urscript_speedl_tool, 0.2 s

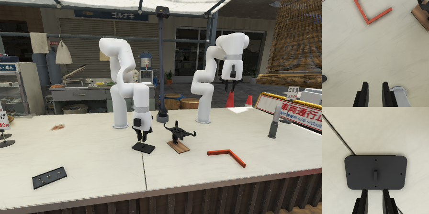R -96 412 791, -1 100 0, 91 1 -42, 21. L 389 151 892, 0 100 0, -94 0 33, 20. Camera 491, 0 29 96, 100 -2 0

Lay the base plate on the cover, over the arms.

speedl(in_tool([0.036, 0.002, 0.082, -0.02, 0.02, 0.00]), a=5) # right
rq_move(194) # right
speedl(in_tool([0.000, 0.000, 0.000, 0.00, 0.00, 0.00]), a=5) # left
rq_move(198) # left
